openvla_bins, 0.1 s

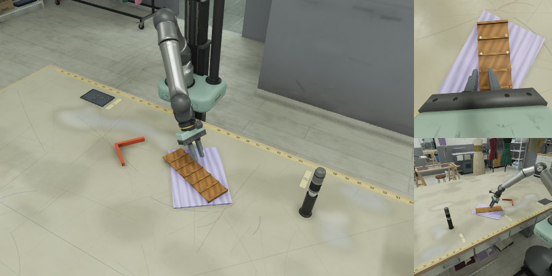R -34 72 1387, 29 91 30, -75 41 -52, 22. Base. Camera 1030, 5 -76 -65

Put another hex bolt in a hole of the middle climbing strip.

115 119 137 129 123 125 51 128 128 128
